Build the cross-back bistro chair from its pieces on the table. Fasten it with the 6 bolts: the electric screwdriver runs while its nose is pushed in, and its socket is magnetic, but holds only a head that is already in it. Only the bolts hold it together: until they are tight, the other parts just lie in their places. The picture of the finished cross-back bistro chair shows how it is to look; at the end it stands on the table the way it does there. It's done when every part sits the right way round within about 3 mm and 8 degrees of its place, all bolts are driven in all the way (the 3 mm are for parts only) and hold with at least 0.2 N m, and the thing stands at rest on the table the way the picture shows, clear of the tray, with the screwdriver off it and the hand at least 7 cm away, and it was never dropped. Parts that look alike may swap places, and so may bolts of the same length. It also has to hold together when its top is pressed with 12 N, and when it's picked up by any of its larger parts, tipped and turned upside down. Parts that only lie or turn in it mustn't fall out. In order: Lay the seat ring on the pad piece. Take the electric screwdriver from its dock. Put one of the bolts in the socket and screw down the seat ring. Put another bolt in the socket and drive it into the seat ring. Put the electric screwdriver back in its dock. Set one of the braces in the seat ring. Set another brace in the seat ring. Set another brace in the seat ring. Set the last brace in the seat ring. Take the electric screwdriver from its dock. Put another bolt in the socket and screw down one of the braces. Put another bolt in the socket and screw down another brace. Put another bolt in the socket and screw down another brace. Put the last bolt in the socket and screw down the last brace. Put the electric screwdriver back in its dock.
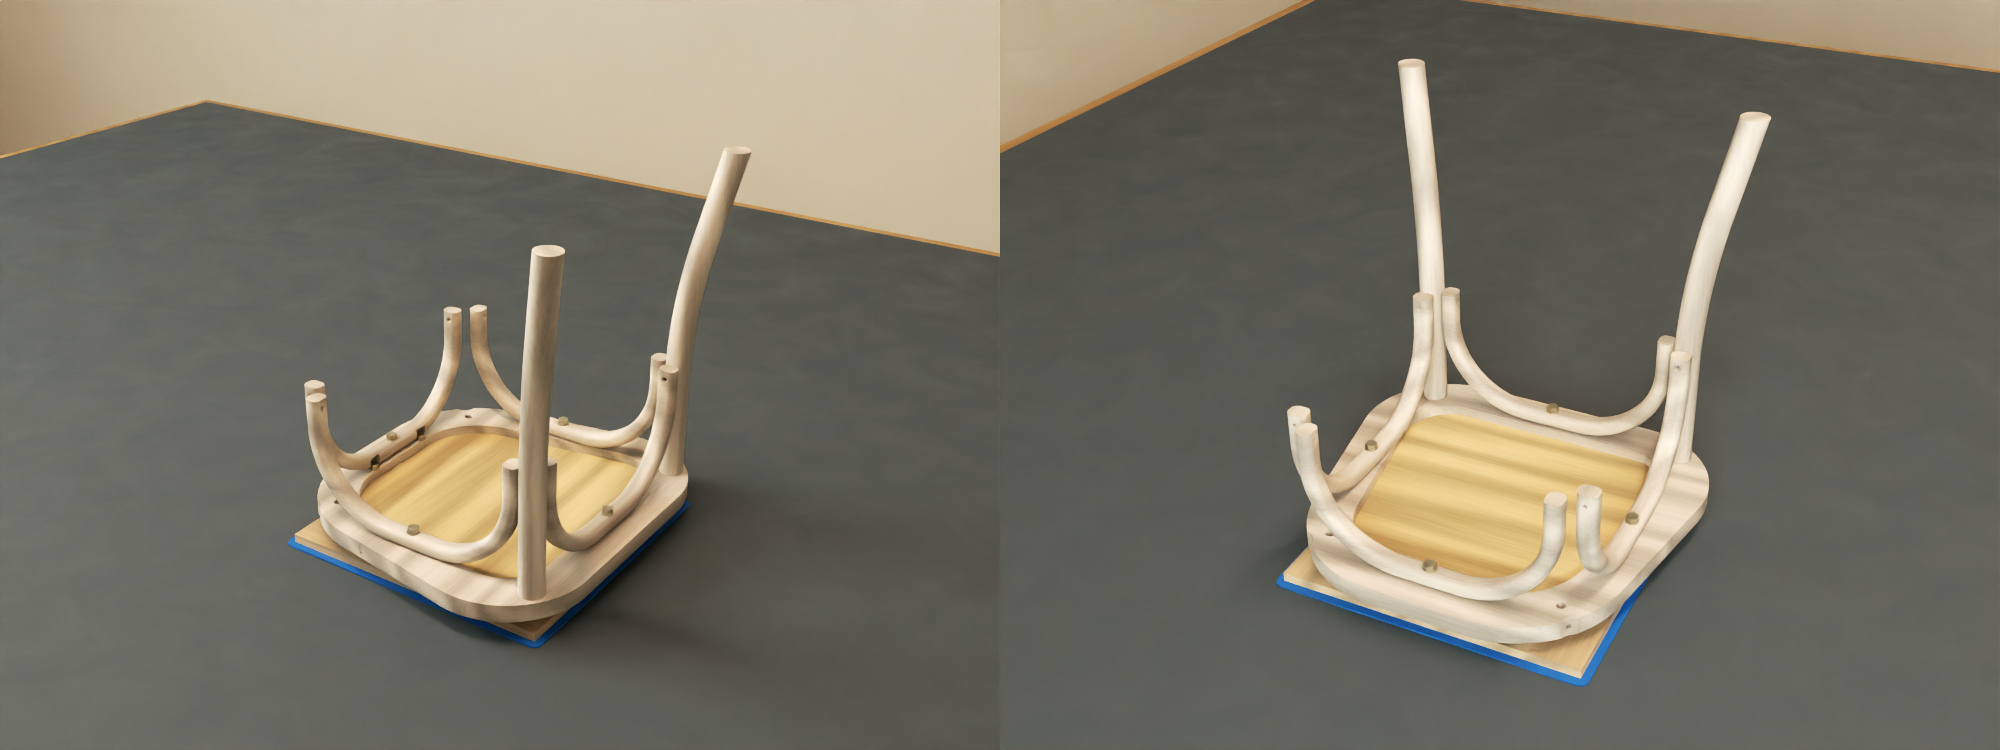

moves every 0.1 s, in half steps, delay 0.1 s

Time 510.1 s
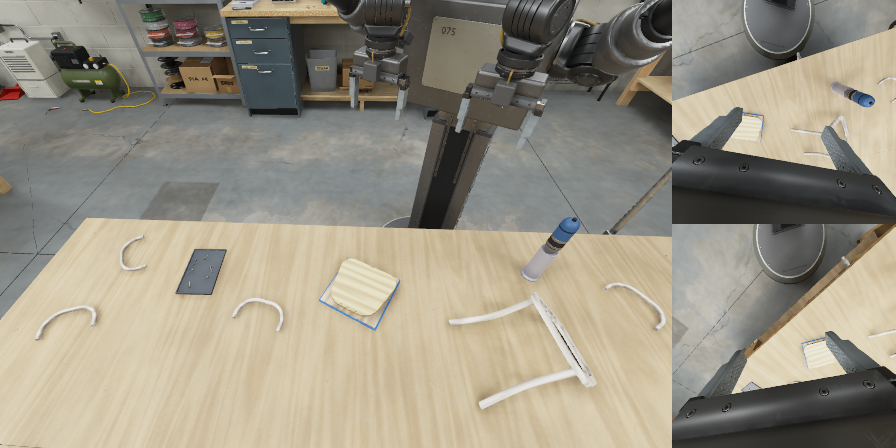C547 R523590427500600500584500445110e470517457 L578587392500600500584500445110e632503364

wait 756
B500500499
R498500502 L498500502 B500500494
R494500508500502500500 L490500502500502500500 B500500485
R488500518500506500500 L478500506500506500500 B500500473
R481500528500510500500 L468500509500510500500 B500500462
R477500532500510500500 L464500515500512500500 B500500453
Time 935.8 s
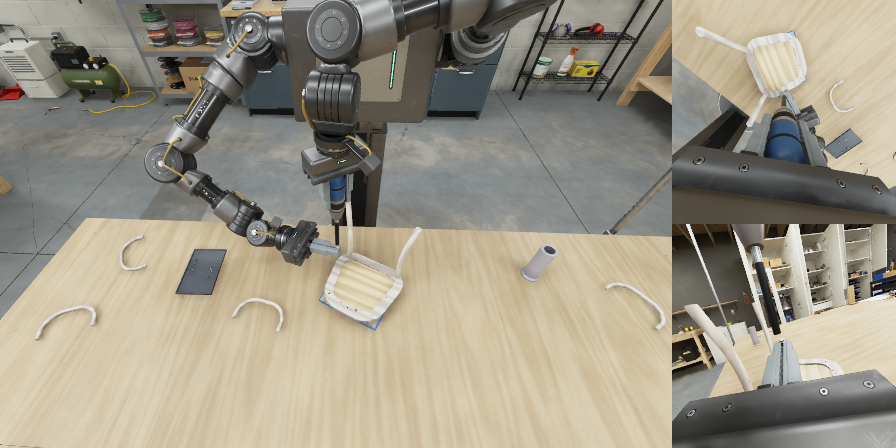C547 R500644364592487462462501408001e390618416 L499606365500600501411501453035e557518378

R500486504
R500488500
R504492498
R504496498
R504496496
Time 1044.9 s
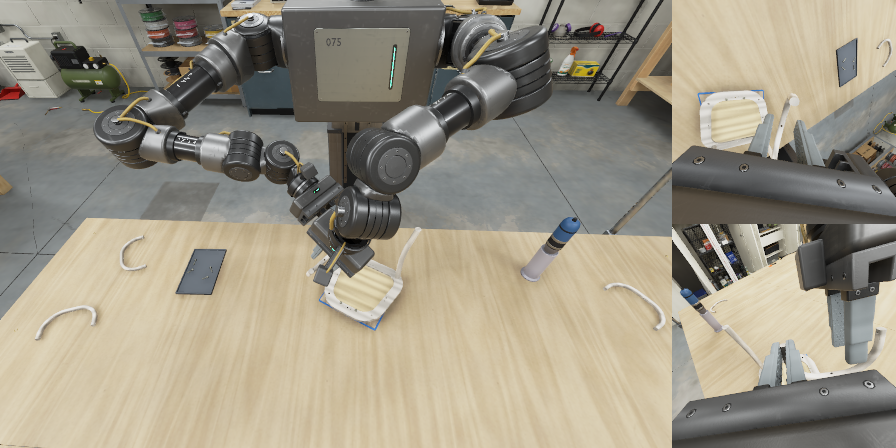C547 R508621355569544442437498423007e393584392 L492626342465590526431457558030e563545367

hold
R500502500
hold
hold
hold
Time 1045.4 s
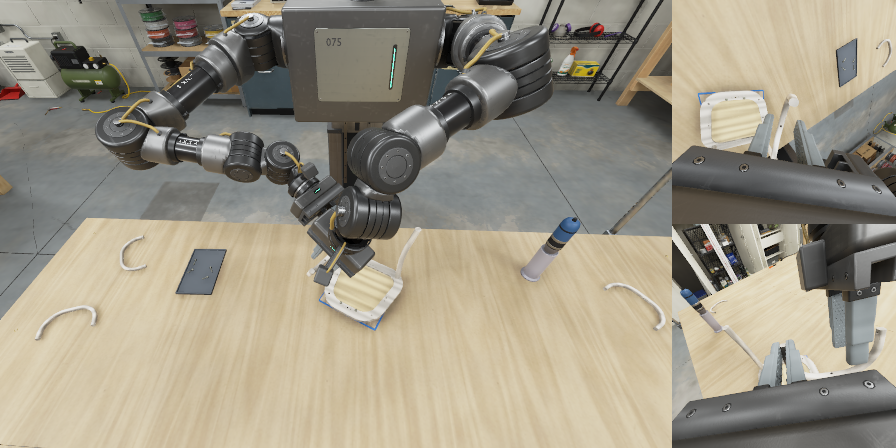C547 R508621355569543442437498423007e393585392 L492626342465590526431457558030e563545367

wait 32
L498506502
L494512502502502500500
L488520506502504498500
L484526506502504496500
L484530508
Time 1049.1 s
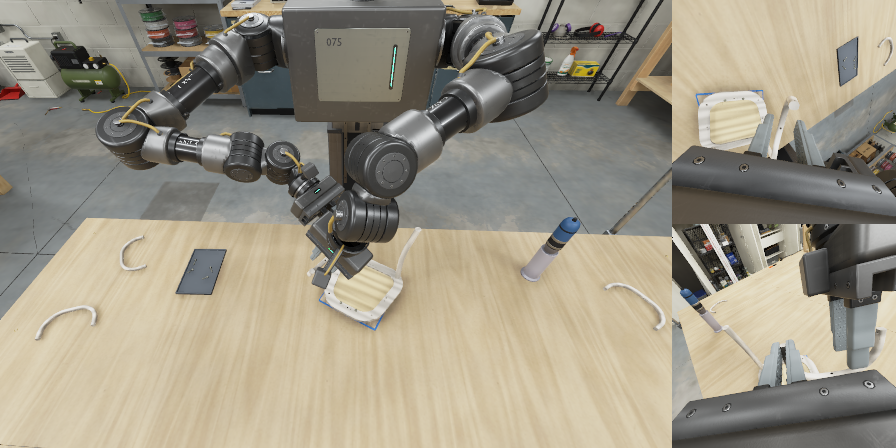C547 R508621355569543442436498423007e393584392 L490628342466590527432456558030e559547367

L490528508502502498500
L496522506
L498516506
L498510504
hold
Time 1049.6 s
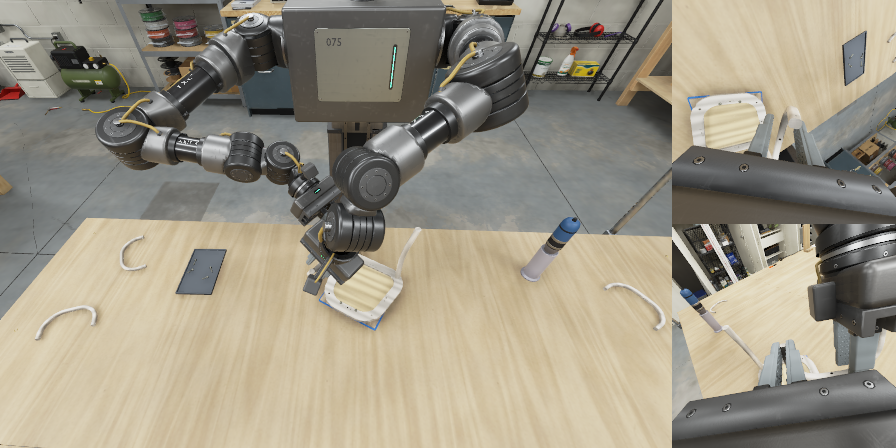C547 R508621355569543442437498423007e393584392 L488634344467590529432457559030e557551367

hold
L500500500500500500470
hold
hold
hold
hold
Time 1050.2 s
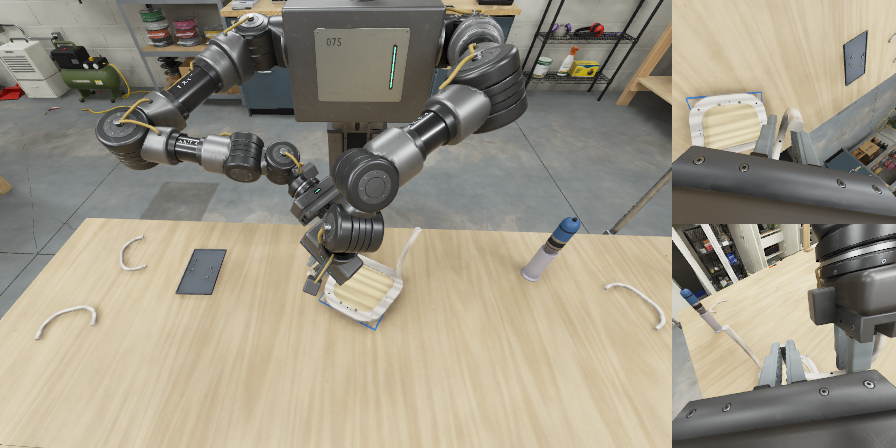C547 R508621355569543442437498423007e393585392 L488634344467590529432457559010e556551367

hold
hold
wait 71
R500498500500500500523
hold
hold
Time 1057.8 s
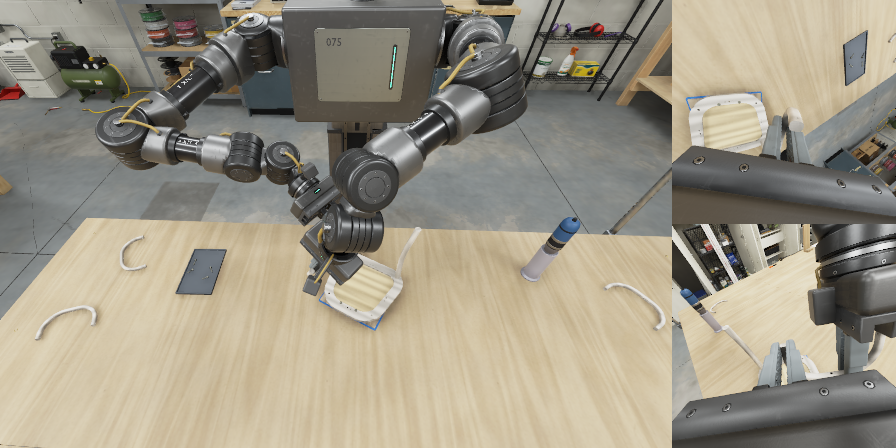C547 R508621355569543442437498423016e393584392 L488634344467590529432457559009e556551367

hold
hold
R502500502
R502500504
R496498508
R486494512
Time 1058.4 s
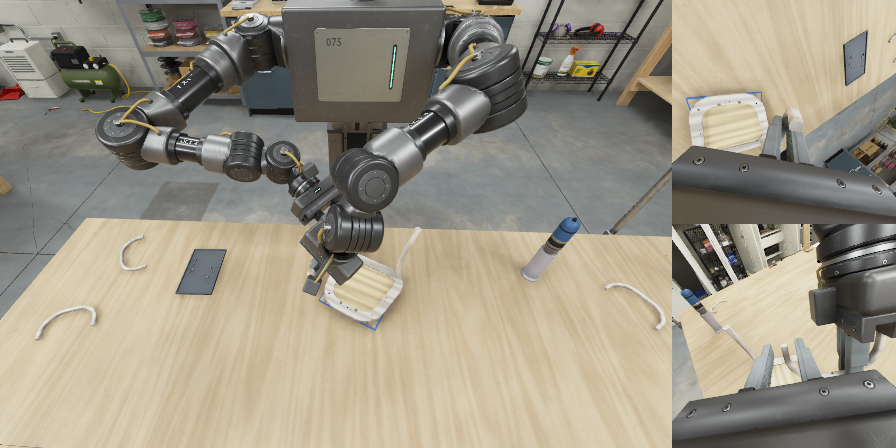C547 R508621356569543442437498423030e393584392 L488634344467590529432457559009e556551367

R468492517502500500500e470478517 L502500502
R450494525506500502500 L504502504498504500500
R425506527512502506500 L514508514490518500500
R409520526516504510500 L525516526482534500500
R398532520518504512500 L539526543472552499500
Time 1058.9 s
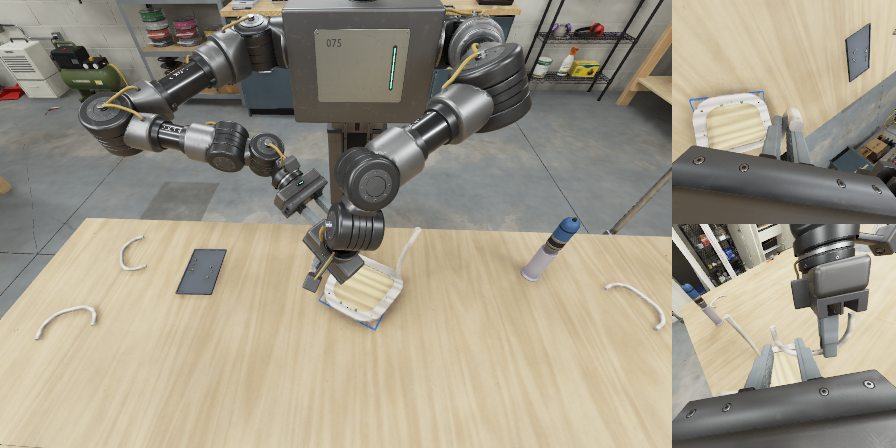C547 R494622361567549444436500424030e382577400 L490636347471592527439460568009e559549367

R394536516520504512500 L549534555466566499500
R388540514520504512500 L559538565464580497500
R384540514522506512494e442464579 L563538569464588495500
R380540514522506514500 L565534569468588491500
R378540514522506514500 L565532565472586489500
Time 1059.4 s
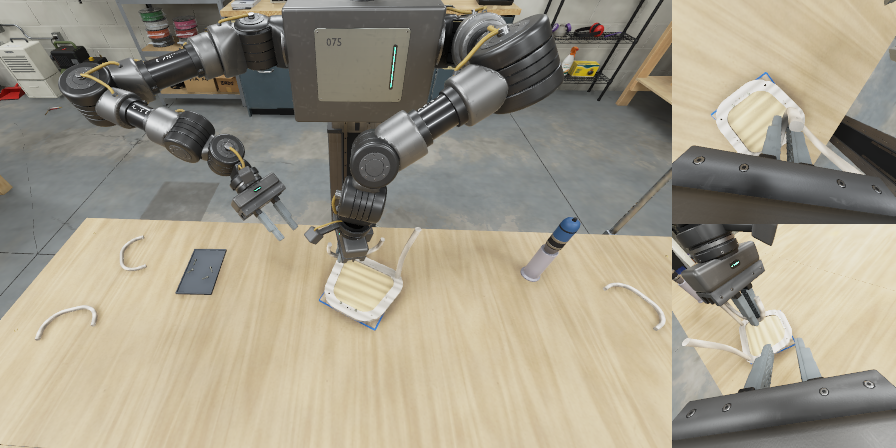C547 R466631364559565451432506427024e367569419 L504645361486598513495487599009e564540368

R378542516522506514500 L565532559476580488500e494486508
R380540518520506514500e469482569 L557530551480572488500
R386536518520506514500 L543530541486554490500e486506502
R392530516518506514500 L527526531492536492500e488516498
R390530516520508516500 L516530520496520494500e498534492
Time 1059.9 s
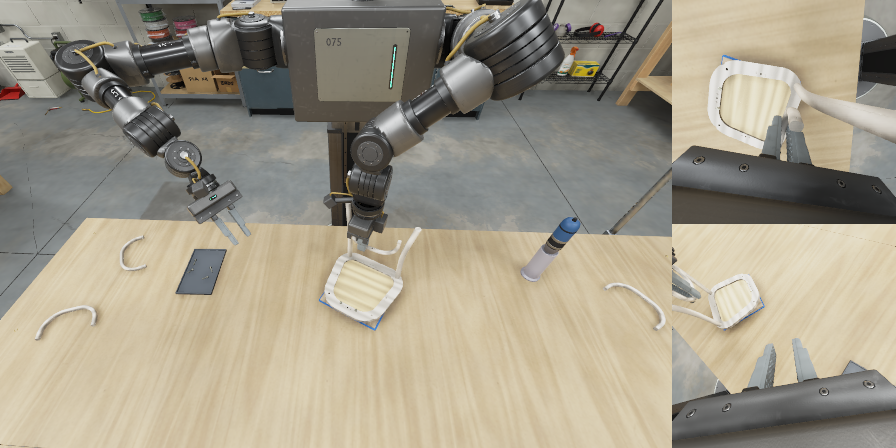C547 R437640369548578460428510432024e360565435 L516652373499600501547499588009e561539369

R386528516520508516500 L508530506
R384528518520508516500 L502530500
R382532520520508516500 L502532500
R382534518520508516500 L500532500
R382536514518508516500 L500532500
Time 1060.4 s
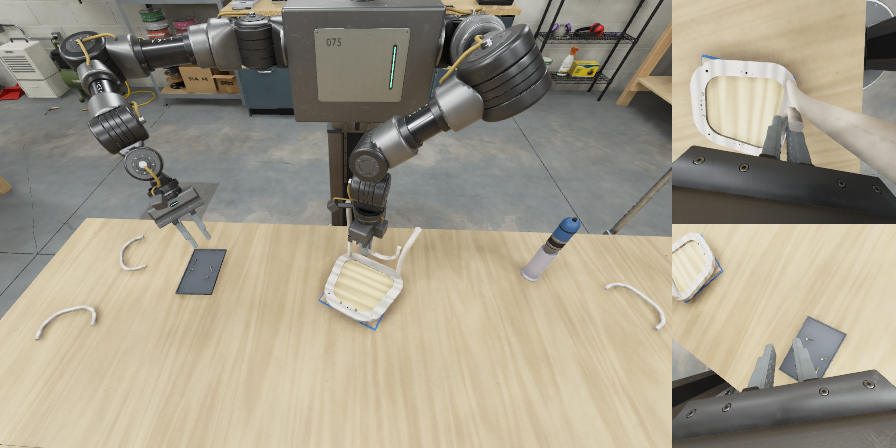C547 R409647373535589471422511439024e357564444 L517660374500600501550499587009e561547367

R388538514518508516500 L500524500e506530494
R392538516518508516500 L502514500
R392538518518508516500
R388538520518508518500
R386538522518508518500
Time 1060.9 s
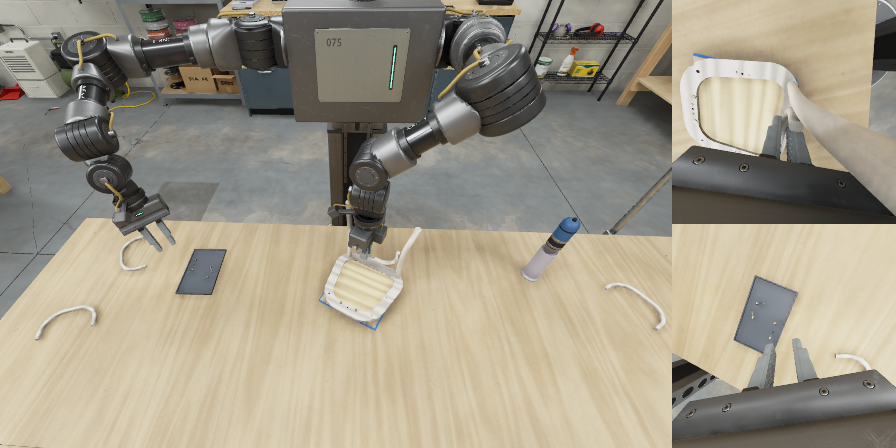C547 R381657377521596483417509446024e357565444 L517663374500600501550499587009e561551366

R386536520516508518500e504498478
R384538516516510518500
R386536512516510520500
R396534514516508518500 L500502500
R408528514514506516500
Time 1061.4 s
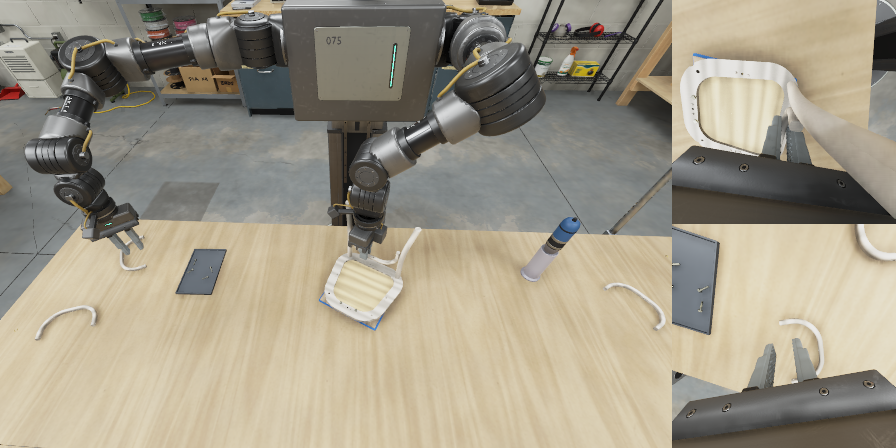C547 R356665381508600494412504453024e359566439 L517663374500600501550499587009e561551366

R430520511510504512500
R452514505506504510500
R476506502
hold
hold
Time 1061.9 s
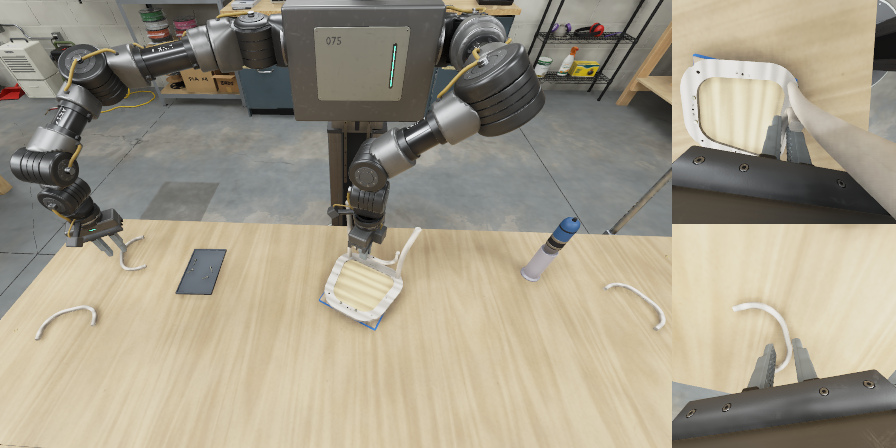C547 R343669383500600500410500456024e361568433 L517663374500600501550499587009e561551366

R500500498
hold
hold
hold
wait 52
L500502500e510512498
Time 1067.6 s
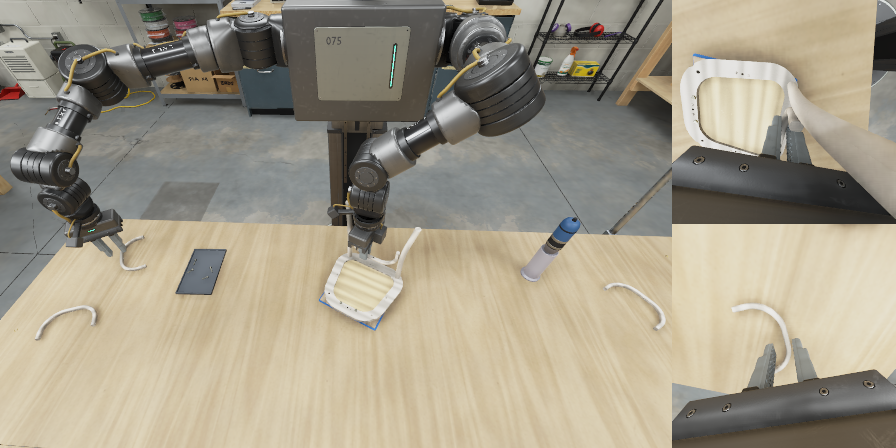C547 R343669383500600500410500456024e361568432 L517663374500600501550499587009e561551366

Re500496498 L502506498
L502514498e514528494
L502516498
L504524502
L500518500
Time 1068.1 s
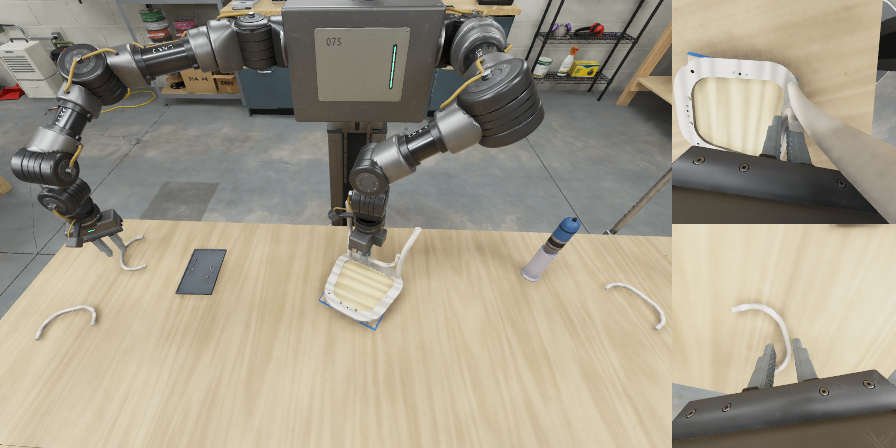C547 R343669383500600500410500456024e361568432 L517666374500600501550499587009e563556366

L500518500
L500518500
L500514500
L500508500
L498504500
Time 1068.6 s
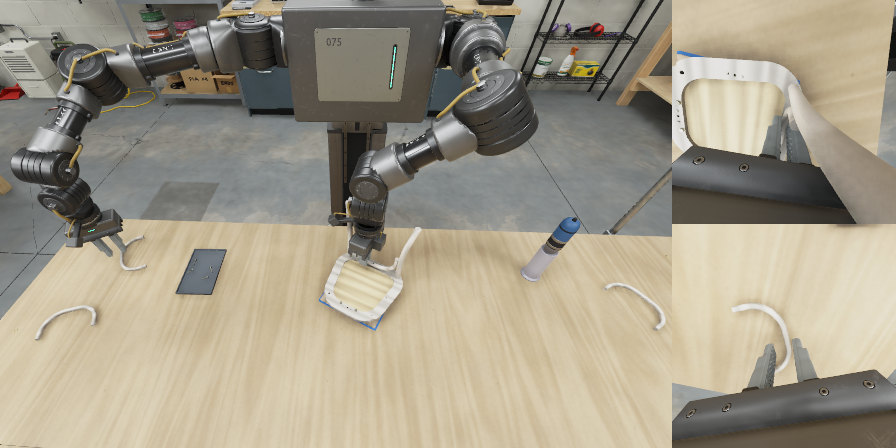C547 R343669383500600500410500456024e361568432 L517670374500600501550499587009e562559366

L500504500
L500506502
L500506502
hold
L498508500
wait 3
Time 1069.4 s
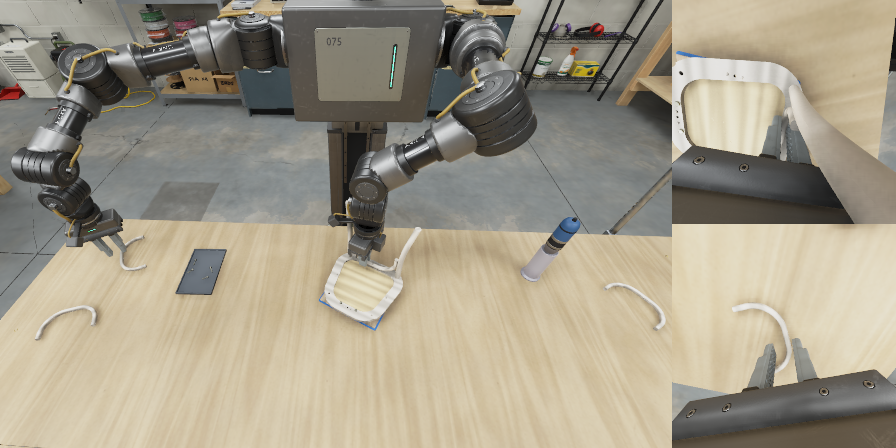C547 R343669383500600500410500456024e361568432 L517670374500600501550499587009e562560366

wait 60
L498506502
hold
L498508504
L500508504
L500506504
R500500500
L502506502
hold
hold
L500506504
hold
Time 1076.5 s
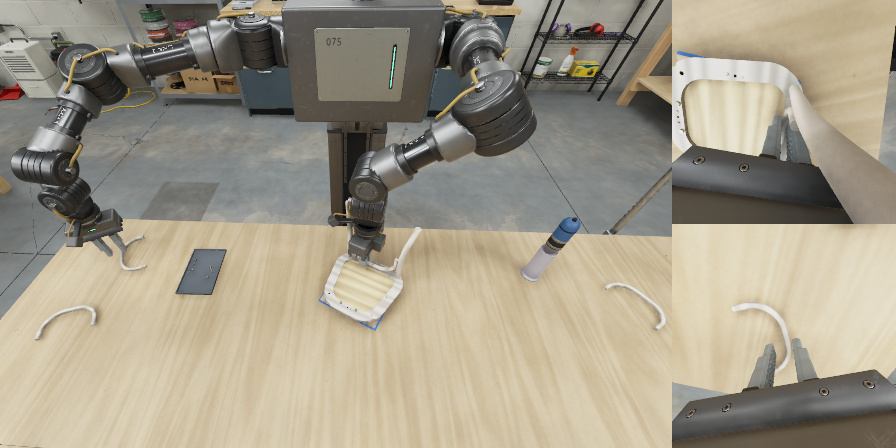C547 R343669383500600500410500456024e361568432 L517670374500600500550500587009e562560366

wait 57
L500504502
L500500502
L500496502
L500492502
L500490502
hold
hold
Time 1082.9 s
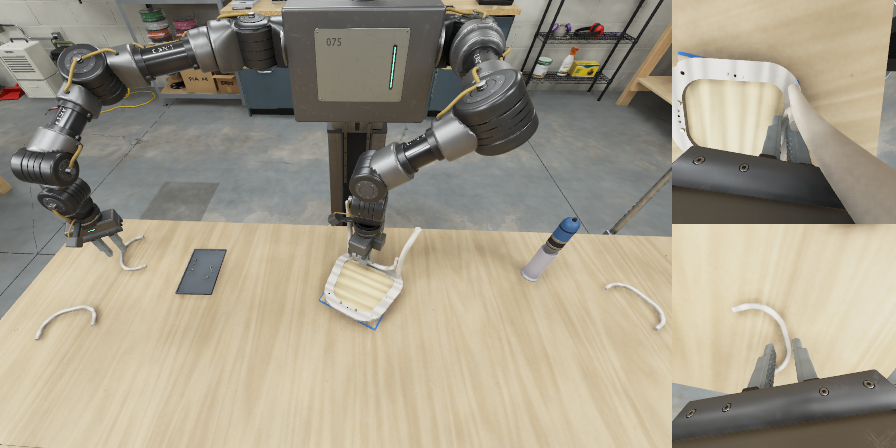C547 R343669383500600500410500456024e361568432 L517669374500600501550499587009e562559366

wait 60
L500500500
hold
L500500500502500500500
L500502500
L500504500502500500500
L502504500502500500500
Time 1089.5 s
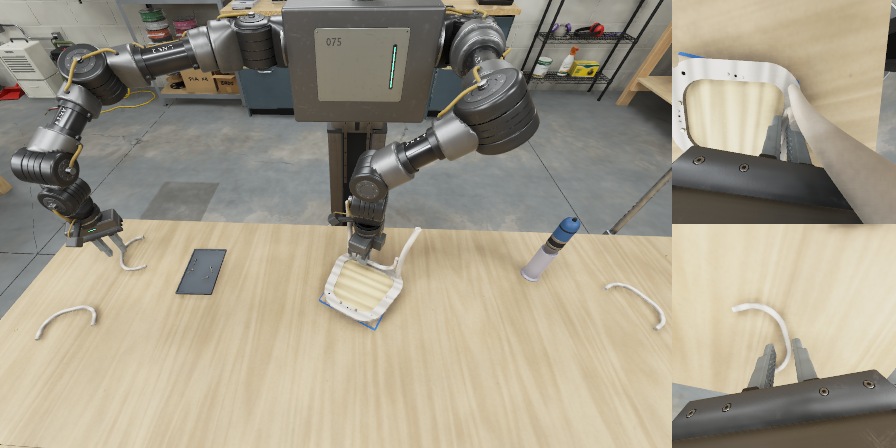C547 R343669383500600500410500456024e361568432 L517670374500600502550499587009e563559365

L502504500
L502504500
L500504500
L500506500
L500506500
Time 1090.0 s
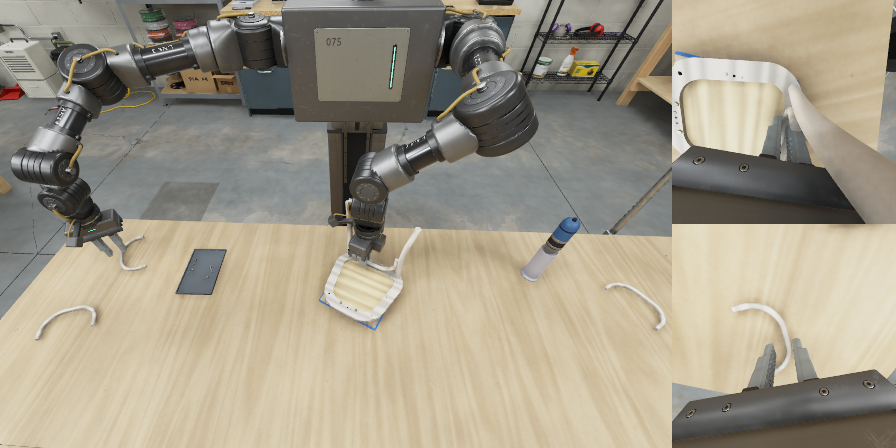C547 R343669383500600500410500456024e361568432 L517670374500600502550498587009e563560365

hold
L502506500
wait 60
L500506500
hold
L500506502
hold
hold
hold
L502506504
L502506502
hold
hold
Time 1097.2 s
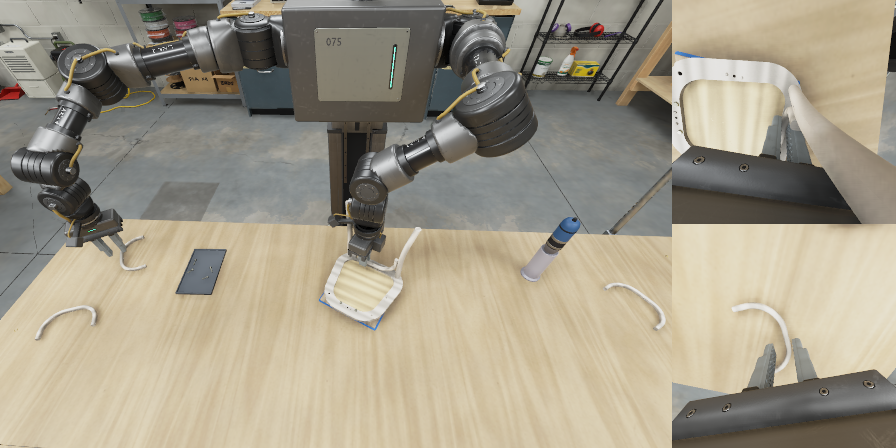C547 R343669383500600500410500456024e361568432 L517671374500600502550498587009e563560365

hold
hold
hold
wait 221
R500504500
R498512500
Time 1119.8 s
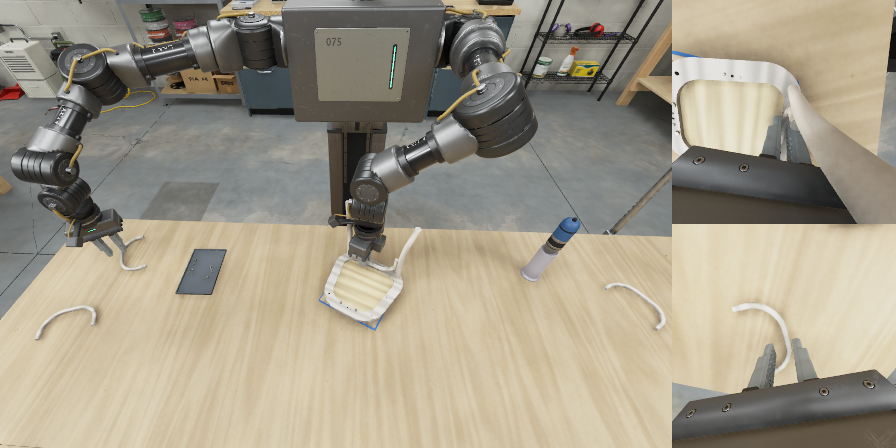C547 R343669383500600500410500456024e361568432 L517671374500600502550498587009e563560365

R498524498 L500502502500500500519
R498536496502498500500
R498536494
R498526496 L500500500
R498514500
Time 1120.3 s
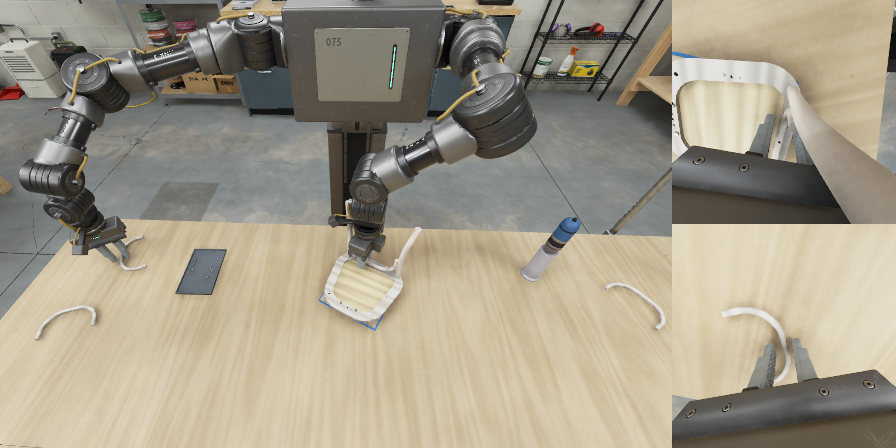C547 R342676382500600501411501455024e363572428 L517671374500600503550498587028e563561365

hold
R500500502498500500476 L500498500
hold
R500500500 L500492498
L500484500
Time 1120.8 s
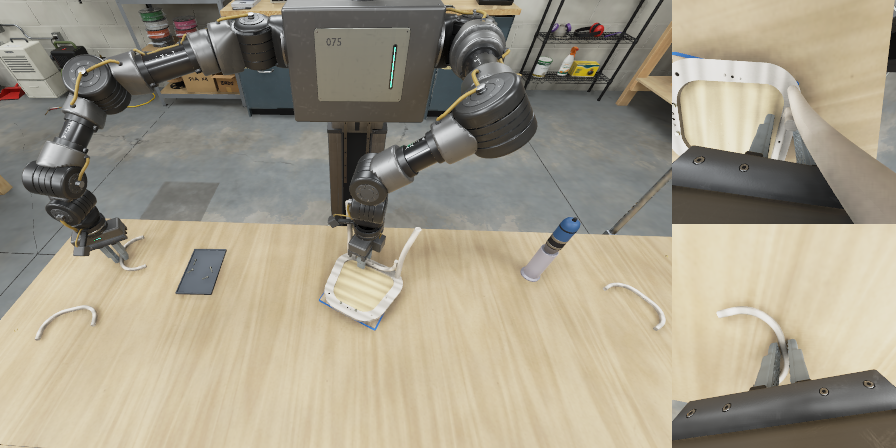C547 R342677382500600500411500455008e363572429 L517671374500600502550498587028e563560365

L502470500
L502458502
L500450500
L500450500
L498446498500494500500
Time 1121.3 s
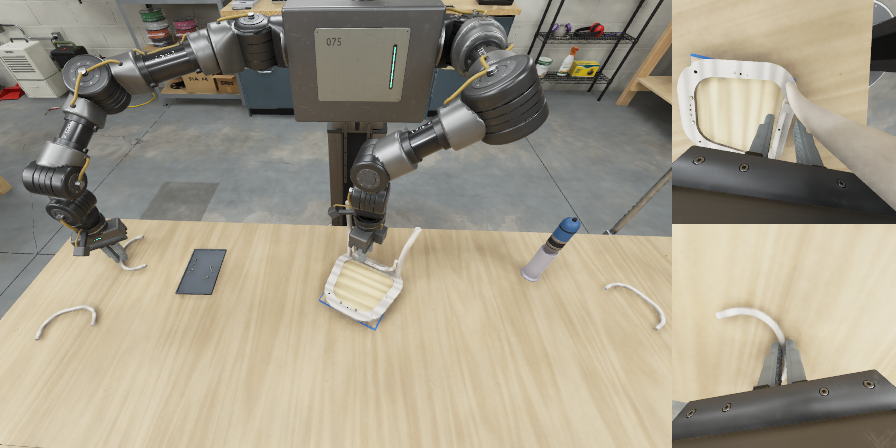C547 R342677382500600500411500455008e363572429 L517661374500600502550498587028e564552366

L494438496502486502500
L488428494504466506500
L482416488506444510500
L476406486510422512505
L472400483514408514500
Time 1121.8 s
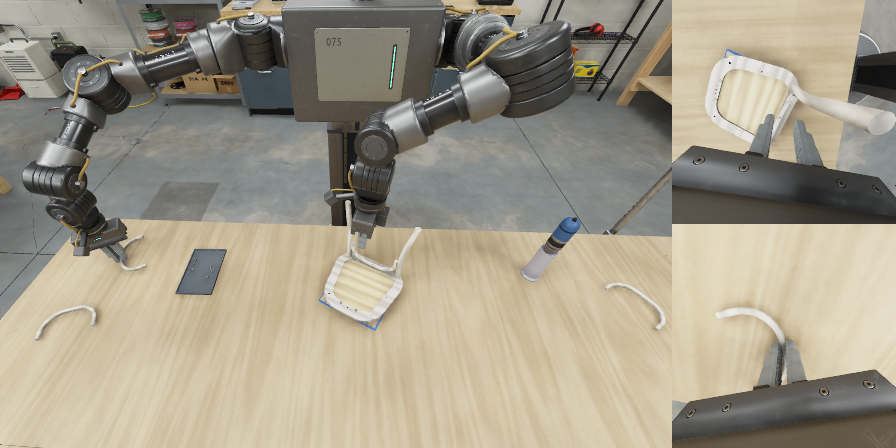C547 R342677382500600500411500455008e363572429 L514642372493600504517497598028e572542366

L472406483518404512500
L472418483520406512497
L474440483524406510500
L476462486526404511500
L478482486530404511500e534528495
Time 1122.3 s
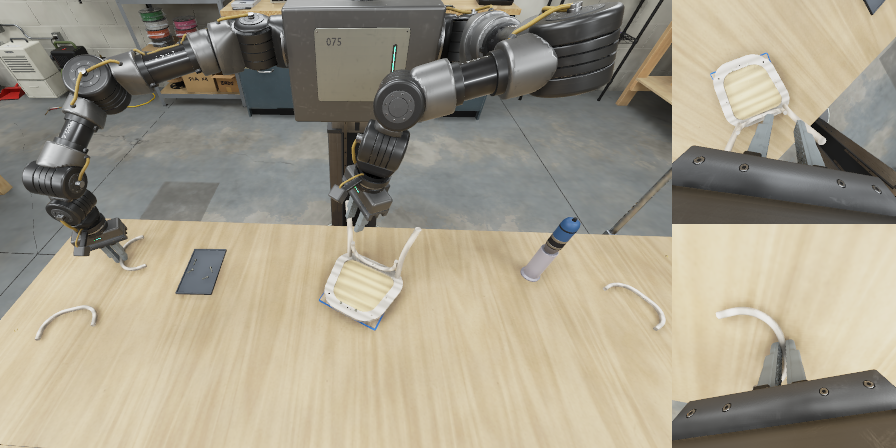C547 R342677382500600500411500455008e363572429 L508625368477597509443479579030e582539367

L478492486534402511500
L476498486538404509500
L476500486542404507500
L476500486544406507500
L476498486546406507500
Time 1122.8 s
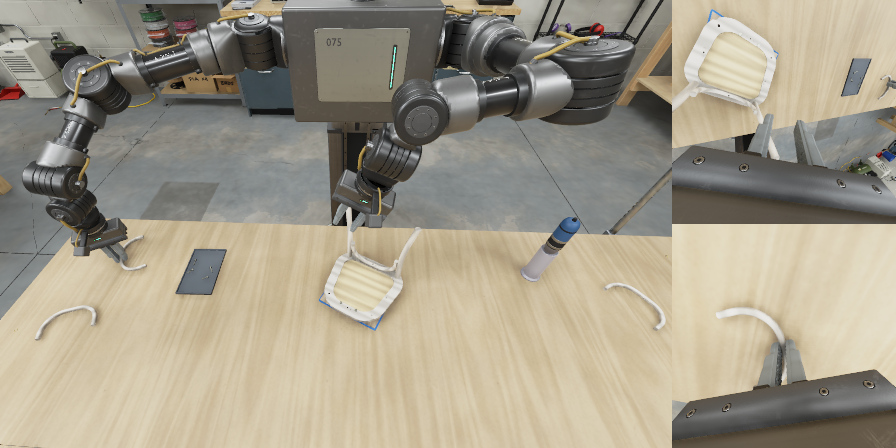C547 R342677382500600500411500455008e363572429 L502623365461591514409460503030e590550365

L476496486550410505500
L476496486554412503500e518546498
Re502496496 L476498486558414503500
L476496486560414501500
L478494486562416501500
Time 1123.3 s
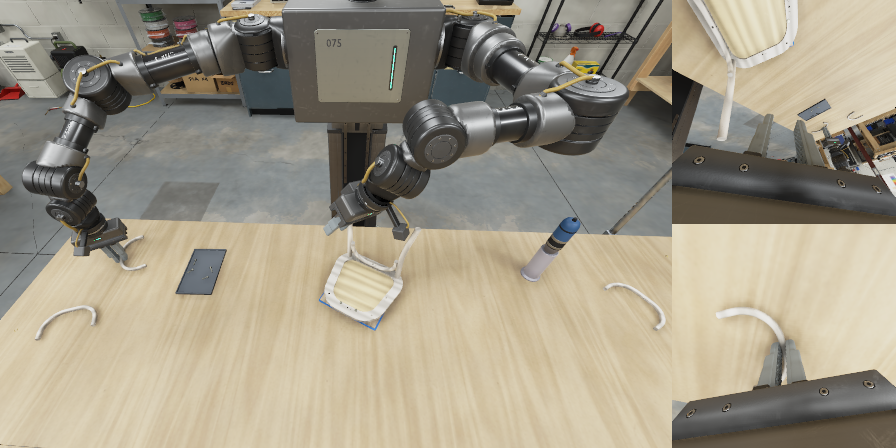C547 R342677382500600500411500455008e363572429 L497623362447583519432472432030e593560365

L480500488564420501500
L480498486568422501500
L478496490572424499500
L478496490572428497500
L476496490570434497500
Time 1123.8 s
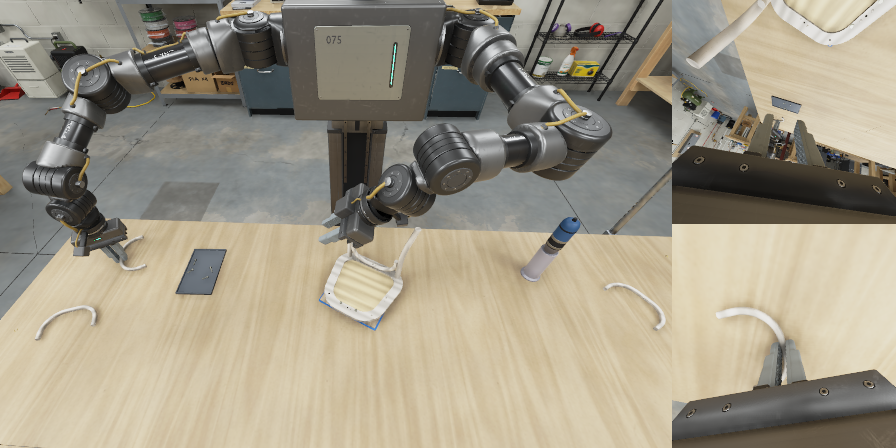C547 R342677382500600500411500455008e363572428 L491622358432570522497528404030e596575366

L474496485572438497500
L472498483578438498500
L472498481578440498500
L474498481576444495500
L478496486564456497500
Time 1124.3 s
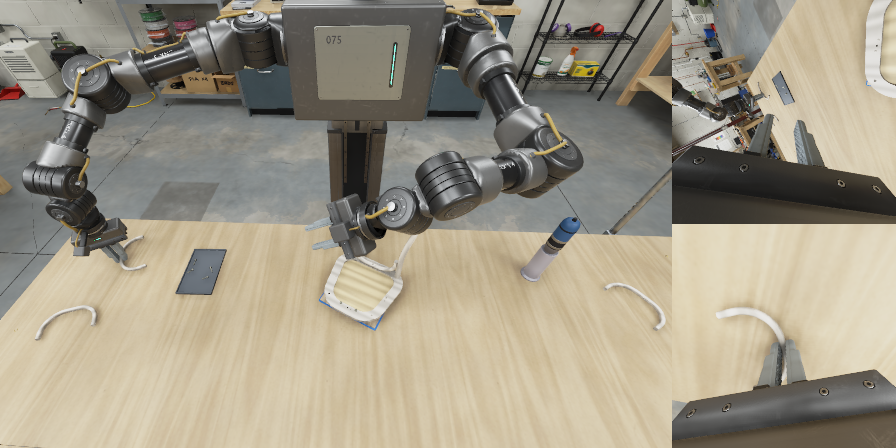C547 R342677382500600500411500455008e363572428 L485621354421556525539577450030e592588369

L484496490546470497500
L492498494526482499500
L498498496512492500500
hold
hold
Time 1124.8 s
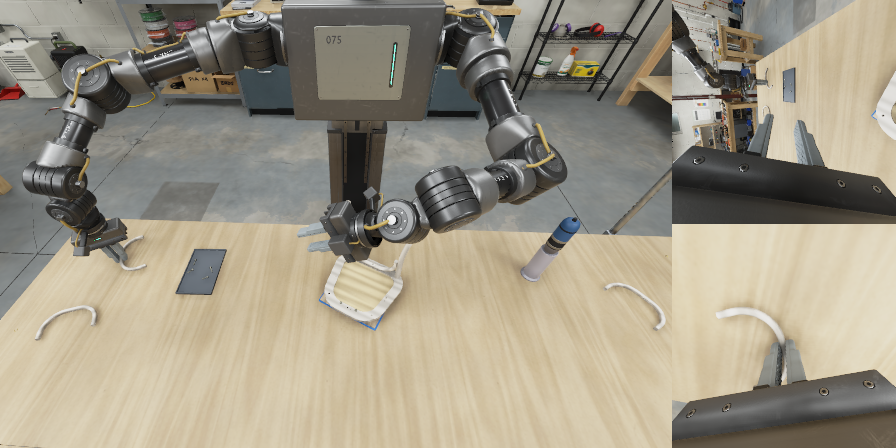C547 R342677382500600500411500455008e363572428 L483621352418551526546585475030e590592370

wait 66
R500496500
R498488500
R502478498
R514468496500502500500
R536460495498506498500
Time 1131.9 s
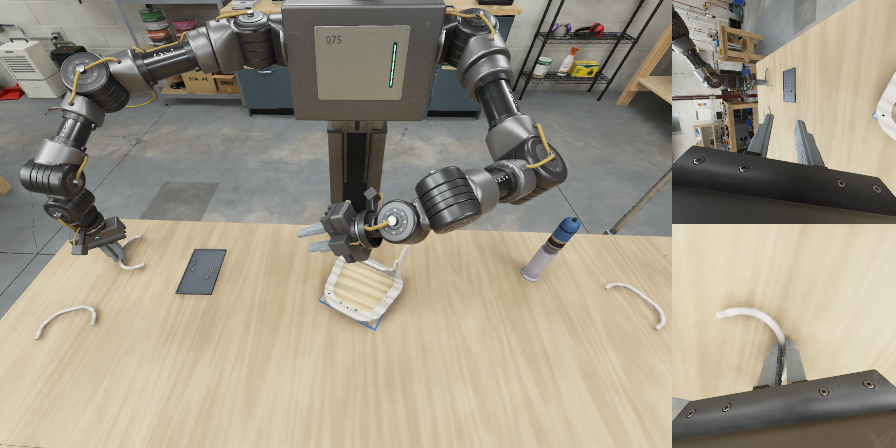C547 R342674382500600500411500455008e362570430 L482621352418551526546585475030e590592370

R564456491498512494500
R592456490496516490500
R612456490496518488500
R618460490494518486500 L500500500
R612466488494518486500
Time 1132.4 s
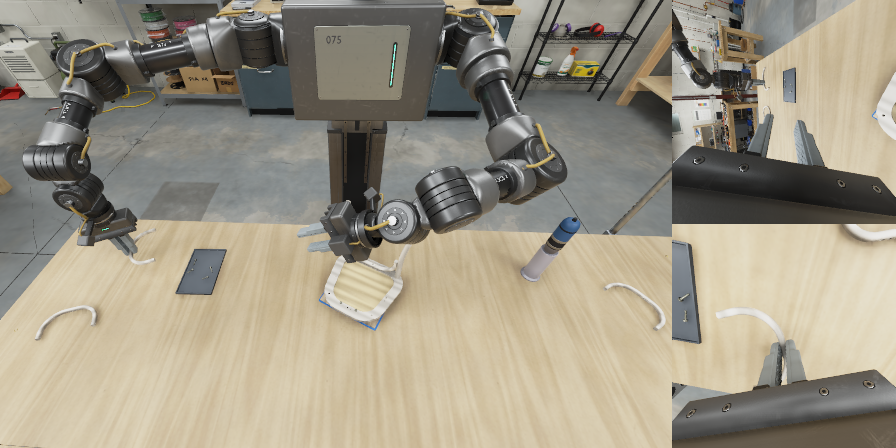C547 R362664380506600497406504465008e359565436 L483621352418551526545585475030e590592370

R610470486496518486500
R614470484496520486500
R618468482496520484500e504492488
R614468484496520484500
R612468486496518484500
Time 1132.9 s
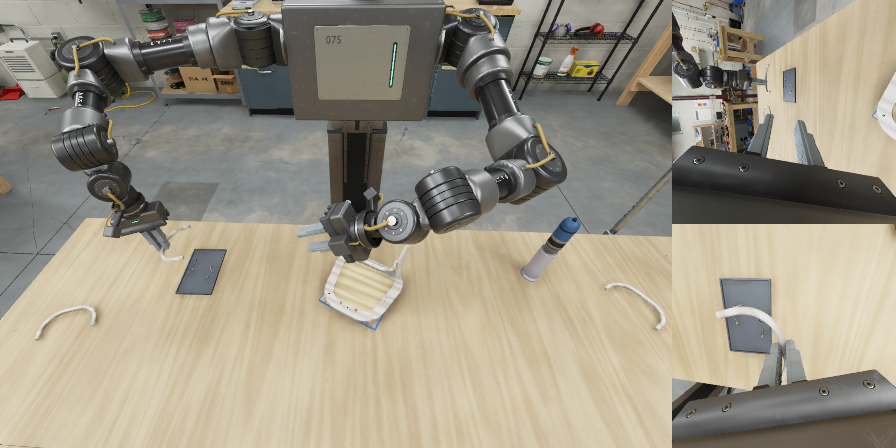C547 R389656376516598491403514481008e360564435 L482621352418551526545585475030e590591370

R610472488498518486500
R612468486498518486500
R614464486498518484500e513492462
R622460486498518484500
R622462490498518484500
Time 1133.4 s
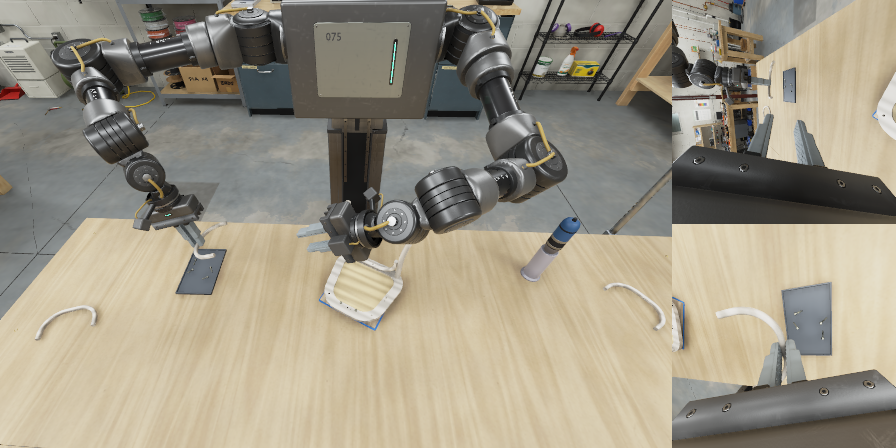C547 R416648373526596486403525495008e363563427 L482621352418551526546585475030e590591370

R620464490498518484500
R610468494500518484500
R608466492500518484500e531492445
R610464490500518484500 Le500502498
R614460486498518484500e543490433
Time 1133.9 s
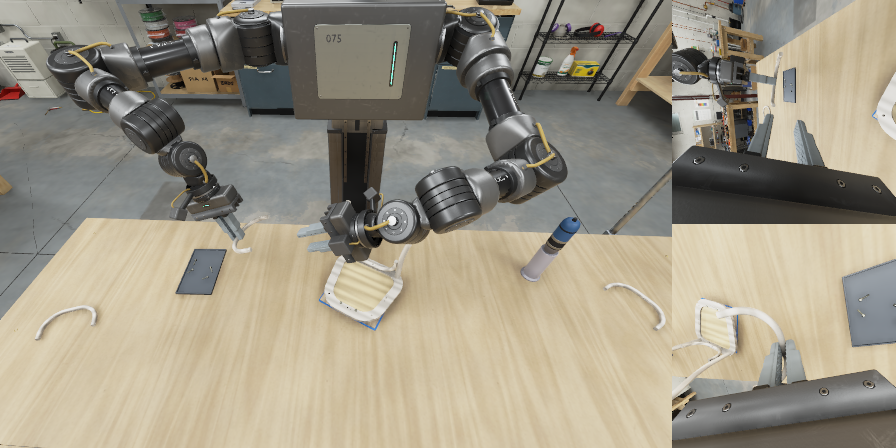C547 R444639371535592481408538510008e370562414 L482620352418551526545585475030e590590370

R614462488500516484500
R608458486500516484500
R598470490502514484500e551492439
R580476492500512486500
R558484493500508490500
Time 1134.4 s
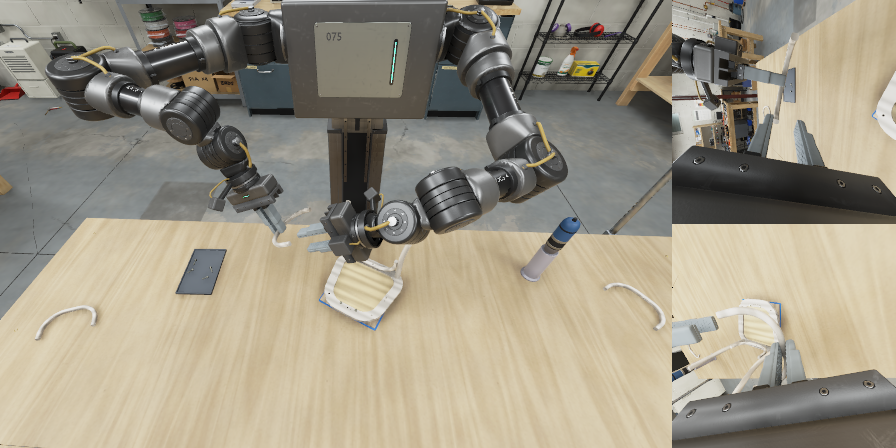C547 R470631368544587476416549522008e382561398 L483621352418551526546585475030e590592370

R538486495500506494500
hold
hold
hold
hold
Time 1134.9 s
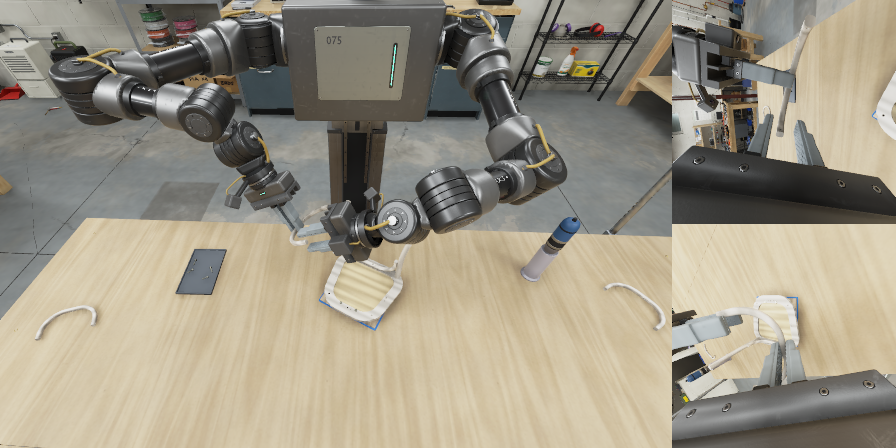C547 R477629367546585474418552525008e385560395 L483621352418551526546585475030e590592370

hold
hold
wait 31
L494504502
L486508504498500498500
L476514506
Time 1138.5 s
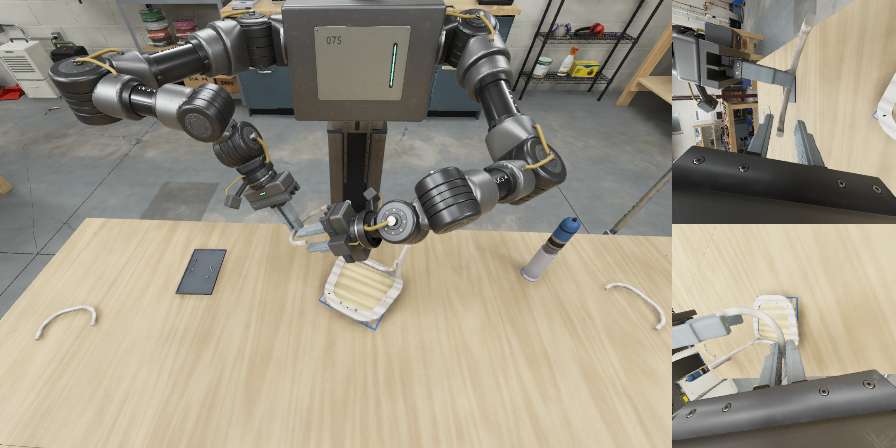C547 R477629367546585474418552525008e385560395 L481621353418552525546585475030e589592369

L470516505498500496500
L472516507
L476512508
L484510506
L488508504
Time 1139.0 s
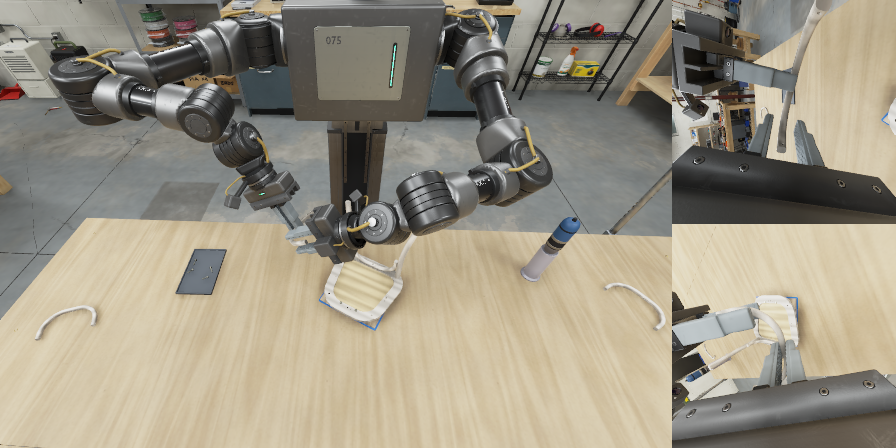C547 R477629367546585474418552525008e385560395 L475625354419553525547584474030e584593369

hold
L496500500
hold
L500498498500500500470
hold
